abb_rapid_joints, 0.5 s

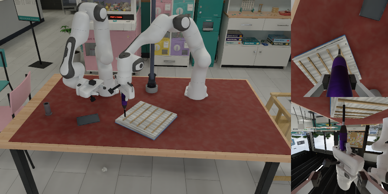R joints -65 -1 37 162 81 88 -162, 402 -316 212, 34 94 -9, -94 35 0, 70. L joints 85 28 -34 108 21 48 -14, 440 -156 192, 3 -4 -100, -81 -58 0, 35. Camera 1731 66 973, -86 -6 -51, -7 100 0
T_ROB_R: MoveAbsJ [-65.4,-0.6,37.3,161.8,80.7,88.2,-161.6], vmax, fine, tool0;
T_ROB_R: g_MoveTo 70.1;
T_ROB_L: MoveAbsJ [84.9,28.1,-34.2,107.7,21.1,47.7,-14.2], vmax, fine, tool0;
T_ROB_L: g_MoveTo 35.3;

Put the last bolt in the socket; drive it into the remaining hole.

T_ROB_L: MoveAbsJ [84.5,28.8,-33.7,107.8,21.6,46.9,-14.5], vmax, fine, tool0;
T_ROB_L: g_MoveTo 25.5;
